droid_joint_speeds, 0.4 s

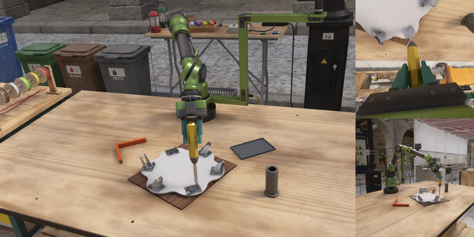R joints 0 26 28 91 -36 39 10, 532 191 200, 53 16 -83, -31 95 -1, 34. Camera 1437 589 783, -80 -39 -45, -39 92 -10

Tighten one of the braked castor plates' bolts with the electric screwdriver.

[-0.02, 0.03, -0.03, 0.04, -0.02, -0.08, 0.06, 1.00]
